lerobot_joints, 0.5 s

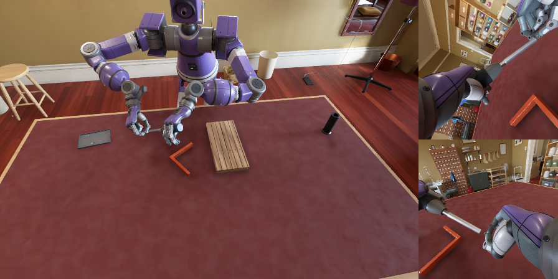R joints 109 65 -98 123 20 -42 126, 547 -136 86, 26 63 -73, 94 -35 3, 0, tips 18 41 105, 19 53 107, 7 45 62, -10 43 55. L joints 98 31 -68 107 23 -64 22, 630 23 145, 55 16 -82, -65 70 -30, 0, tips 19 -68 114, 22 -74 125, 5 -42 121, -13 -61 121. Torso joints 330. Base. Camera 1206 211 789, -68 -6 -73, -11 99 2
{"right_j1.pos": 109.5, "right_j2.pos": 64.6, "right_j3.pos": -98.4, "right_j4.pos": 123.5, "right_j5.pos": 20.2, "right_j6.pos": -42.2, "right_j7.pos": 126.2, "right_grip.pos": 0, "right_thumb_x.pos": 18.4, "right_thumb_y.pos": 40.9, "right_thumb_z.pos": 105.5, "right_index_x.pos": 19.0, "right_index_y.pos": 53.4, "right_index_z.pos": 106.9, "right_middle_x.pos": 6.7, "right_middle_y.pos": 45.0, "right_middle_z.pos": 62.4, "right_ring_x.pos": -9.9, "right_ring_y.pos": 43.0, "right_ring_z.pos": 55.5, "left_j1.pos": 97.7, "left_j2.pos": 31.5, "left_j3.pos": -68.3, "left_j4.pos": 107.5, "left_j5.pos": 23.2, "left_j6.pos": -63.9, "left_j7.pos": 22.3, "left_grip.pos": 0, "left_thumb_x.pos": 19.2, "left_thumb_y.pos": -67.9, "left_thumb_z.pos": 114.4, "left_index_x.pos": 21.5, "left_index_y.pos": -73.7, "left_index_z.pos": 124.9, "left_middle_x.pos": 5.2, "left_middle_y.pos": -42.1, "left_middle_z.pos": 121.1, "left_ring_x.pos": -12.6, "left_ring_y.pos": -61.3, "left_ring_z.pos": 121.3, "t1.pos": 330.1, "forward.pos": 0.0, "left.pos": 0.0, "turn_left.pos": 0.0}

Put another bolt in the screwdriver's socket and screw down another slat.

{"right_j1.pos": 109.4, "right_j2.pos": 64.6, "right_j3.pos": -98.3, "right_j4.pos": 123.8, "right_j5.pos": 20.1, "right_j6.pos": -42.5, "right_j7.pos": 126.3, "right_grip.pos": 0, "right_thumb_x.pos": 18.4, "right_thumb_y.pos": 44.0, "right_thumb_z.pos": 104.4, "right_index_x.pos": 20.0, "right_index_y.pos": 47.5, "right_index_z.pos": 102.9, "right_middle_x.pos": 6.7, "right_middle_y.pos": 45.1, "right_middle_z.pos": 62.4, "right_ring_x.pos": -9.9, "right_ring_y.pos": 43.0, "right_ring_z.pos": 55.4, "left_j1.pos": 97.7, "left_j2.pos": 31.5, "left_j3.pos": -68.2, "left_j4.pos": 107.6, "left_j5.pos": 23.6, "left_j6.pos": -64.0, "left_j7.pos": 22.3, "left_grip.pos": 0, "left_thumb_x.pos": 20.8, "left_thumb_y.pos": -88.1, "left_thumb_z.pos": 99.2, "left_index_x.pos": 21.2, "left_index_y.pos": -62.9, "left_index_z.pos": 123.7, "left_middle_x.pos": 5.1, "left_middle_y.pos": -36.7, "left_middle_z.pos": 118.1, "left_ring_x.pos": -12.6, "left_ring_y.pos": -61.3, "left_ring_z.pos": 121.3, "t1.pos": 330.1, "forward.pos": 0.0, "left.pos": 0.0, "turn_left.pos": 0.0}
